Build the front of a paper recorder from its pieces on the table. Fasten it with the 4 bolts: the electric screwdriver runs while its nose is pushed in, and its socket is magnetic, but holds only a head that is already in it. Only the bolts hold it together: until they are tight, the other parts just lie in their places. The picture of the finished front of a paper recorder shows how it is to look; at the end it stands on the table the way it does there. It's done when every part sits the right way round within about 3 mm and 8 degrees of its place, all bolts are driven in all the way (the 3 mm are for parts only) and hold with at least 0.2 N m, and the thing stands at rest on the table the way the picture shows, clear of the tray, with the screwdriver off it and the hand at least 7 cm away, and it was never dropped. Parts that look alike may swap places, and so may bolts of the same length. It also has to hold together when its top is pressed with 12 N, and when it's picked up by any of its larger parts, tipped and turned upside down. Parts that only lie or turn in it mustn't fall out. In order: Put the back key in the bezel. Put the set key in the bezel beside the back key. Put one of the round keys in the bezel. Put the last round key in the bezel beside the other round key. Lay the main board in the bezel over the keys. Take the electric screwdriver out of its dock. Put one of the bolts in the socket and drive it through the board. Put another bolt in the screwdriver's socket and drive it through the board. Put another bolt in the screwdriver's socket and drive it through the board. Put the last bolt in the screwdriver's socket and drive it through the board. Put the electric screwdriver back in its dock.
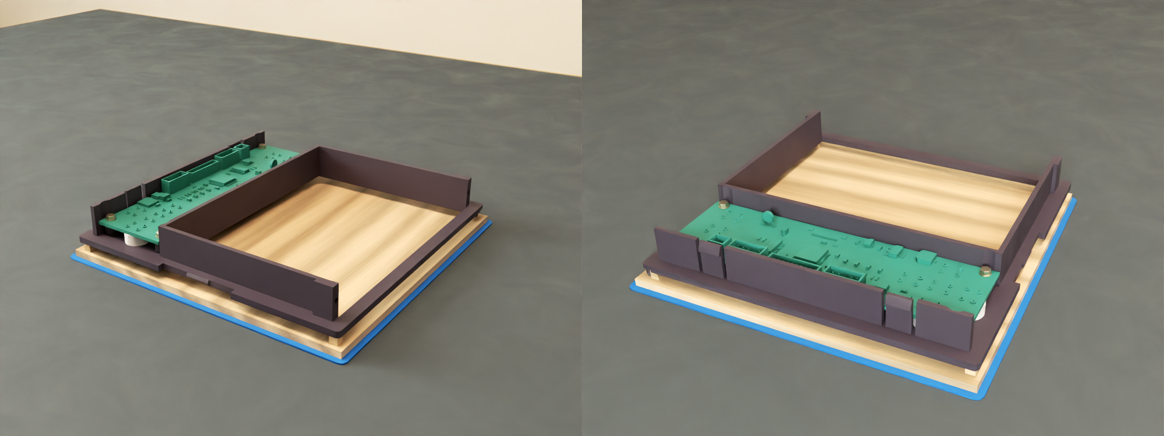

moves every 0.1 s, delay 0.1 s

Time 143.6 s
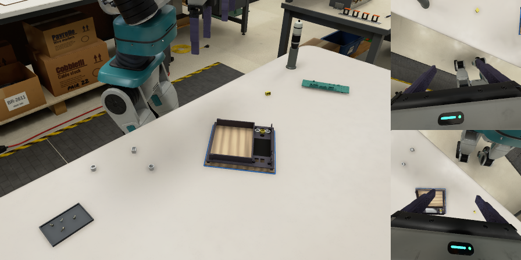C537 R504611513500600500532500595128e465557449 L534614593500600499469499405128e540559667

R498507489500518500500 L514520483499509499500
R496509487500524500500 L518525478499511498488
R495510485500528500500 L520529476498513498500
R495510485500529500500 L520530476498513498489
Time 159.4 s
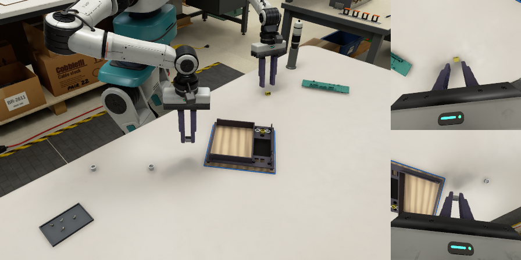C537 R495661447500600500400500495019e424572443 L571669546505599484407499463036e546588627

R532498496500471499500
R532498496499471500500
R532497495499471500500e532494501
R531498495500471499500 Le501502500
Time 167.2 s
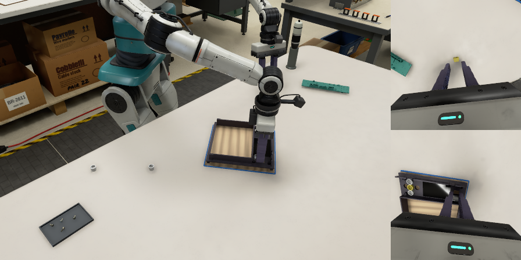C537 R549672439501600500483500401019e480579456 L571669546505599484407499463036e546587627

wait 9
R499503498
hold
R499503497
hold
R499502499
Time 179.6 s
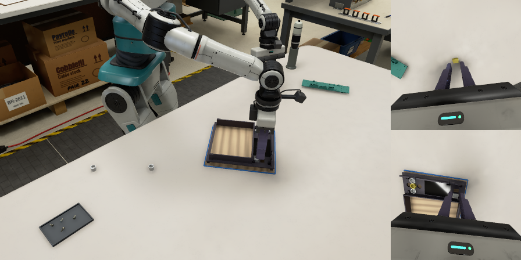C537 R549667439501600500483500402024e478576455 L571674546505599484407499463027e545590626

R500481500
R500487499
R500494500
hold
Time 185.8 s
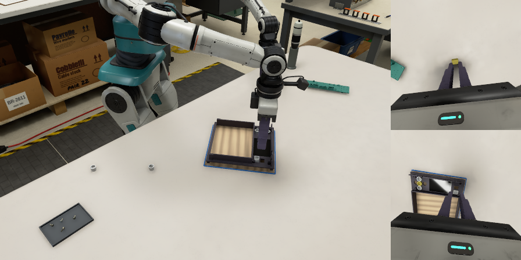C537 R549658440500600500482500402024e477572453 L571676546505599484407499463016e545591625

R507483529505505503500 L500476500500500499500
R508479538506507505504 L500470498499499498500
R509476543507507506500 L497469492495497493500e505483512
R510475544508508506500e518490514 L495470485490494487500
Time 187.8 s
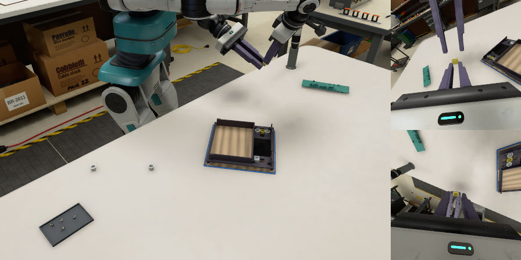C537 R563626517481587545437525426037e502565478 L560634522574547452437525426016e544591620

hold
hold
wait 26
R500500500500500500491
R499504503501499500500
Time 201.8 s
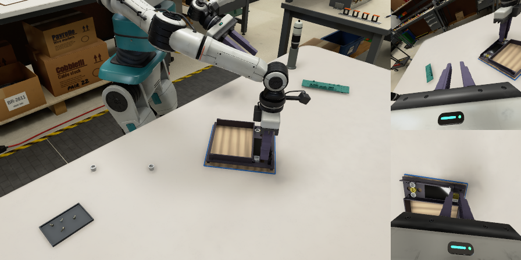C537 R552669439501600500482500402019e482578458 L551628528574547452437525426027e544589621

R499505501503500504500
R500506501503500504500
R500505501502500504500
R500504500
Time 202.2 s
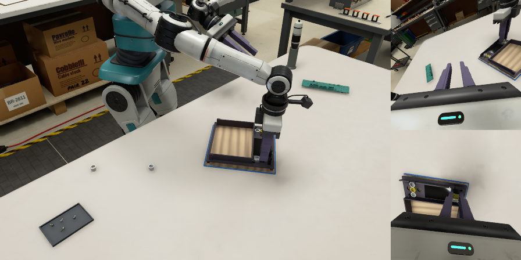C537 R552671439496600504482503402019e487581462 L551628528574547452437525426027e544589621

R500504500
R501503499
R501502498
R501501497
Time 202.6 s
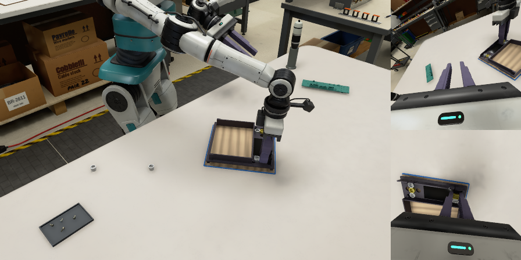C537 R552672439494600504482503402019e490583465 L551628528574547452437525426027e544589621

R501500497
R501500496
R500500495
R501501496498500497500
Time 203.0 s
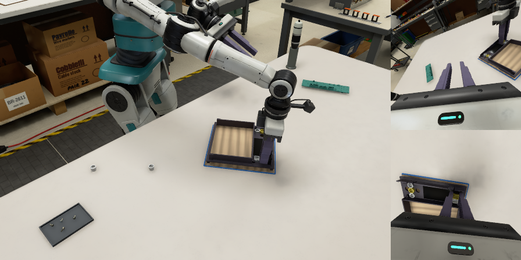C537 R552672438494600505482504402019e491584467 L551628528574547452437525426027e544589621

R500501498496500495500
R499501499496500495500
R499501501497500496500
R499501501
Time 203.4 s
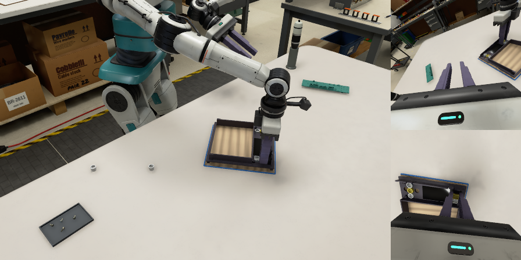C537 R552672439499600501483501401019e484581460 L551628528574547452437525426027e544589621

hold
hold
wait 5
R500501500
R500502500
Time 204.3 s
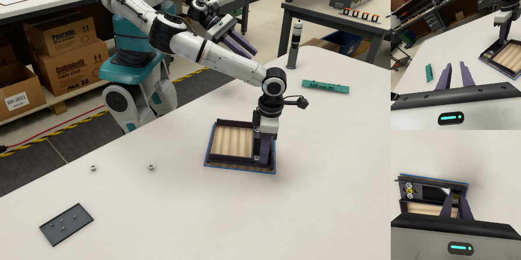C537 R551673439501600500483500402019e482580458 L551628528574547452437525426027e544589621

R500503500
hold
hold
R500500500500500500515
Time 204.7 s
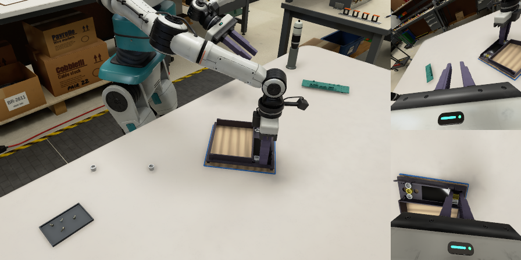C537 R551673439501600500483500402019e483581459 L551628528574547452437525426027e544589621

R500500500500500500505
hold
hold
hold
hold
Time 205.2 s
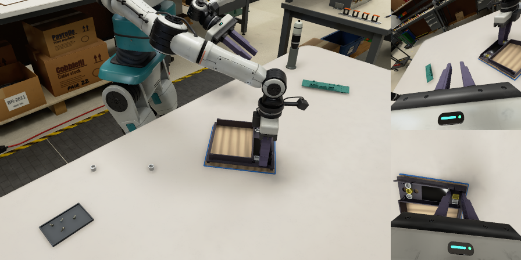C537 R551673439501600500483500402024e483581459 L551628528574547452437525426027e544589621

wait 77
R500497500
R500491500
R500482500
R500474499
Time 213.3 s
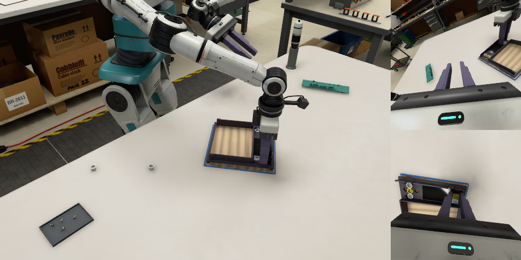C537 R551671439501600500483500402024e482578458 L551628528574547452437525426027e544589621

R492471499
R480473500501498500500
R467482499501497500500
R456493498500497500500
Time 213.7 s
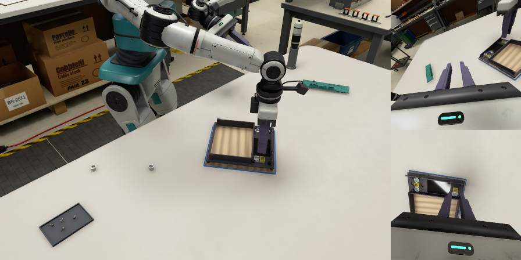C537 R546659439501600500485500401024e471571450 L551628528574547452437525426027e544589621

R451500498500496501500
R451501498501496501500
R451500498501496501500
R452500497501496501500
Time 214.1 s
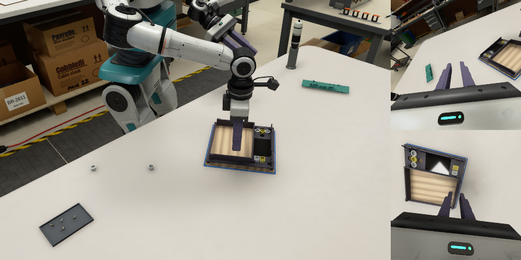C537 R527658438501600500489500401024e455570444 L551628528574547452437525426027e544589621

R452500498501496501500
R452501498500496500504
R452501498500496500500
R452501499501496501500
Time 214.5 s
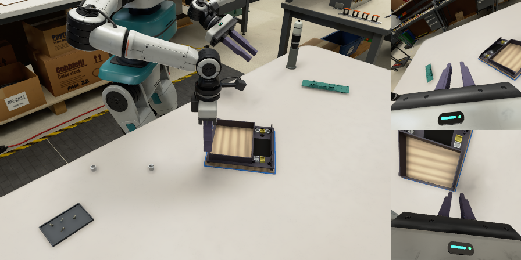C537 R506658437501600500495500400024e433570442 L551628528574547452437525426027e544589621

R452501499501496501500
R451500498500496501500
R450500498500496501500e454502515
R450500498501496501500
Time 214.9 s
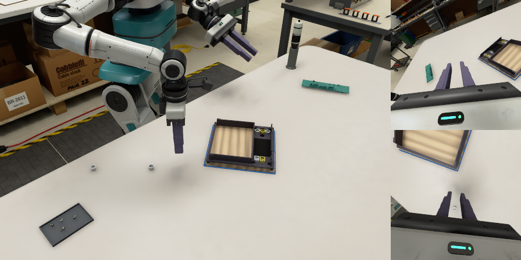C537 R485659436501600500502500400028e412569445 L551628528574547452437525426027e544589621

R451501498501496501500e456502521
R452502498500496500500
R452502498500496500500e461500526
R452501498500496501500 Le499496500
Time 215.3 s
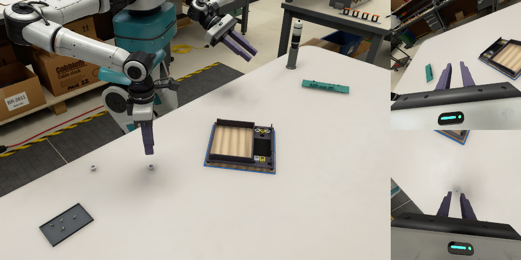C537 R461659436502600500509500400028e388570458 L551628528574547452437525426027e545590621

R452501498500496501500e468497528
R453502497500496501505
R453505498500496501500e473501530
R455508497500497500500
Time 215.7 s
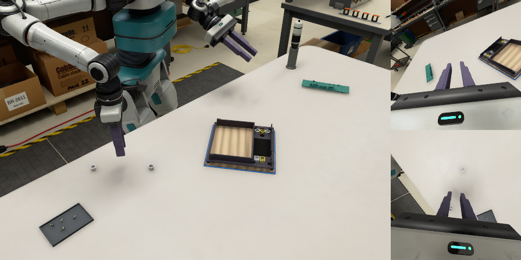C537 R443660435501600500514500401028e378568467 L551629528574547452437525426027e544590621

R460513498500498500500
R467517498e489500515
R475517498
R483514499
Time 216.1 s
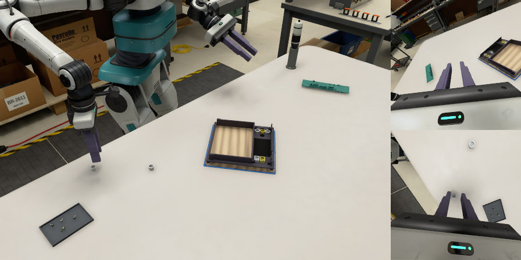C537 R425665434501600500518500402033e370567478 L551628528574547452437525426027e544590621

R490508500
R496502500
hold
hold
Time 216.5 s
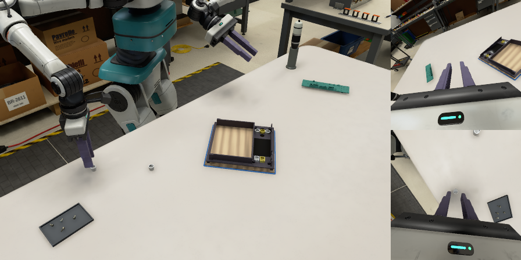C537 R420669434501600500518499402033e369568479 L551628528574547452437525426027e544589621

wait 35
R500500500500500500491
R500504500
R500509501
R501513501500499500500
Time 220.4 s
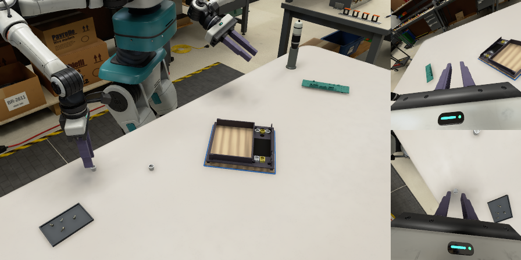C537 R420669434501600500518500402029e369568479 L551628528574547452437525426027e544589621

R501514501e502507496
R501512501
R500508501
R500504500
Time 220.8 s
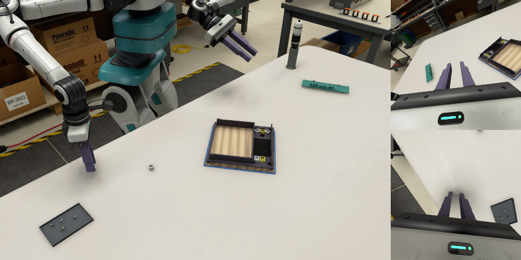C537 R420675434501600500518500402024e370570478 L551629528574547452437525426027e544590621

hold
hold
R500500500
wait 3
R500500500500500500484
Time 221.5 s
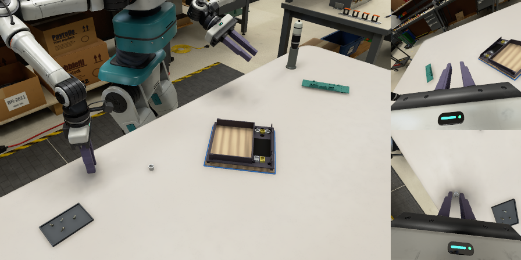C537 R420676434501600500518500402024e370570477 L551628528574547452437525426027e544590621

hold
hold
hold
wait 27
R500498500
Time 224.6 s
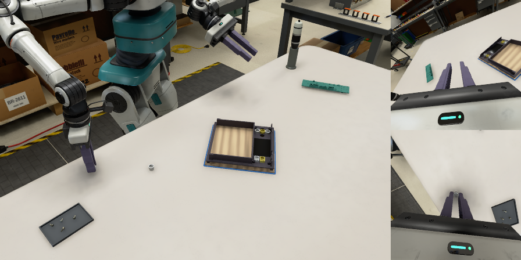C537 R420676434501600500519500402016e370570477 L551628528574547452437525426027e544590621

R499490500
R500481501
R505473503501498500500
R513471504501496500500e499493501
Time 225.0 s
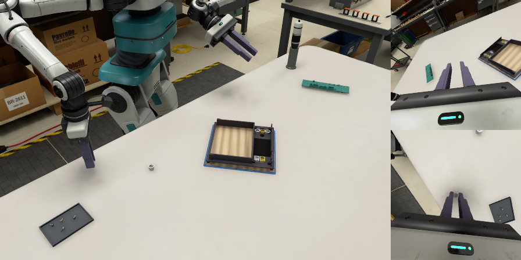C537 R420670435501600500519499402016e370568479 L551628528574547452437525426027e544590621

R529480507500492500500 Le500500500
R542491510500488500500e515502478
R548497513501487501500
R550498514500487500500
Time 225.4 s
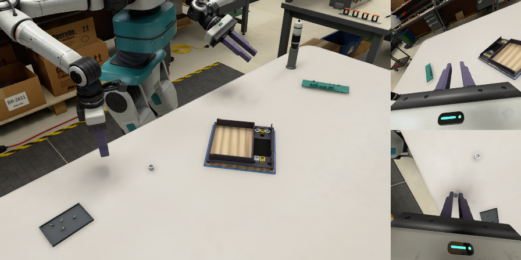C537 R435663438500600500532500405016e372568475 L551628528574547452437525426027e544590621

R551499514500486499500e528507469
R551498514500486499500
R550498514500486500500
R548498513500486500500
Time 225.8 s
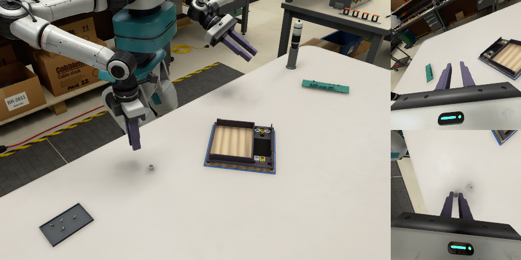C537 R457662444500600500551500414016e385569461 L551628528574547452437525426027e544590621

R548498513501486499500e540506475
R549498513501486499500
R551497513500486499500
R552497513500487500500
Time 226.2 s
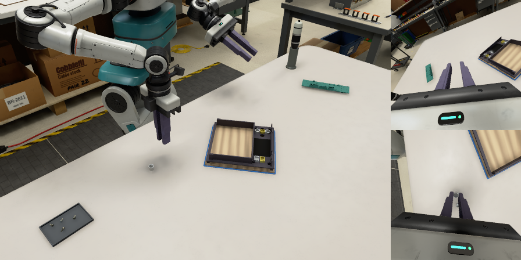C537 R478661450500600501568500427016e403571449 L551628528574547452437525426027e544590621

R550497513500487500500
R549497513500486499500
R548497514500486499500
R549497514500486499500e550498498
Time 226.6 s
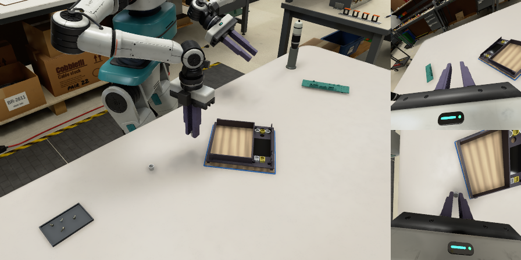C537 R500660456500600501582501443016e426572442 L551628528574547452437525426027e545590621

R549498513500486499500
R549498512500486499500
R550499512500486499500
R550499513500487499500e549499513
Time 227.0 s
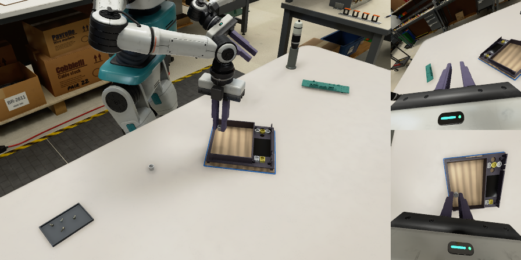C537 R522659462500600501592501462016e448572443 L551628528574547452437525426027e544590621

R549500514500487499500 Le501501500
R548502513499488499500e545502518
R544507511499492499500
R541509508500495499500
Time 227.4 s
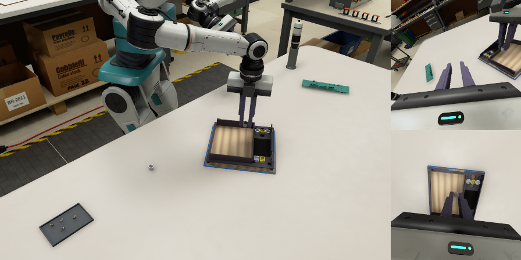C537 R546660468500600501598500480016e474573452 L551629528574547452437525426027e545591621

R530515507
R521518505
R512517503
R504514501
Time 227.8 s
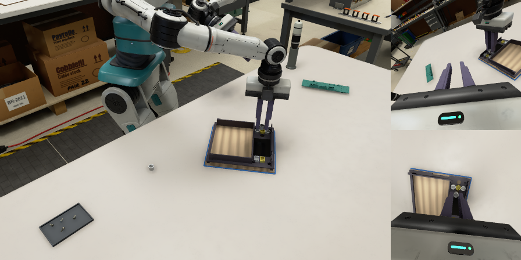C537 R555666471500600501598501482016e483577458 L551628528574547452437525426027e545591621

R500508499
hold
hold
hold
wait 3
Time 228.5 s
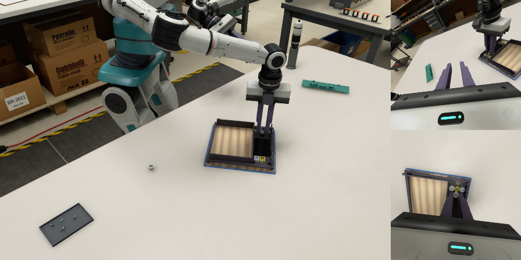C537 R556669471500600501598500482016e484579459 L551628528574547452437525426027e545591621

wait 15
R500501500499499499500
R501504498499499496500
R501506497499500495500
R500506499500501495500
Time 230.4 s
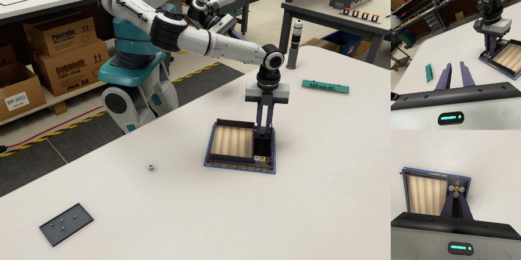C537 R556670470504600500598496483016e483579458 L551628528574547452437525426027e545591621

R500505500500500496500
R499504500
R499503500
R498502501
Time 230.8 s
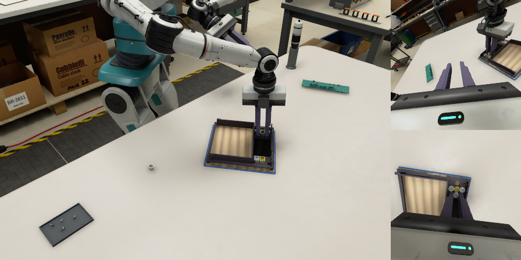C537 R556672470508600500598492483016e480579456 L551628528574547452437525426027e545591621

R497501501
R496501500
hold
R495501500
